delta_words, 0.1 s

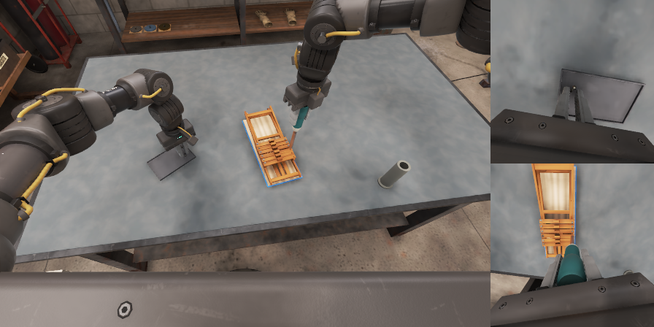R 157 495 467, 0 100 2, 87 -1 50, 34. L -223 678 474, 0 100 0, -78 0 -62, 12. Base. Head 0 58. Camera 693, 0 85 53, 100 0 0

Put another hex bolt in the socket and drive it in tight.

R away 1 close 34 L down 1 tipaway 0 close 1 B500500500
